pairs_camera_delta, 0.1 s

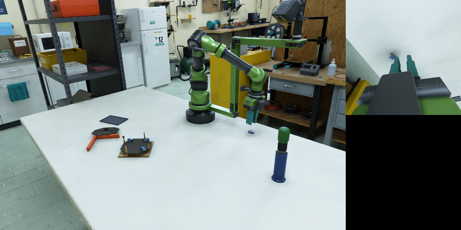R 368 27 1168, 0 89 45, -82 26 -52, 21. Camera 590, -6 -92 -38

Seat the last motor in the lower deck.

position x=+28 y=-1 z=+29 rotation rx=+0.2 ry=-3.1 rz=-1.7
